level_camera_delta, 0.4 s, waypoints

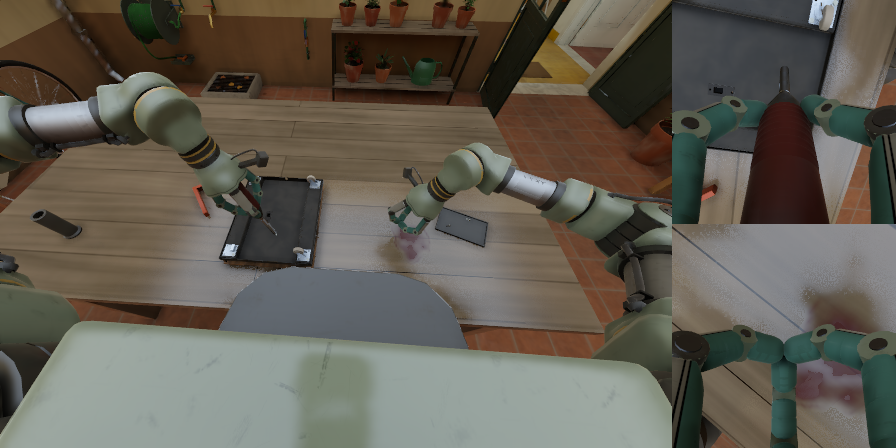R 179 544 345, -39 92 1, 92 39 -3, 1, tips 0 -9 132, 8 4 132, -7 4 133. L -193 418 306, 25 97 -3, 57 -17 -80, 25, tips 0 22 145, 15 -13 144, -18 -8 144. Base. Camera 1369, 0 85 53, 100 0 0

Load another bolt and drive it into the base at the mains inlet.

R555508512472574490505t500497500i502501500m498501500 L414505487502520544485t500480490i476519481m528513481
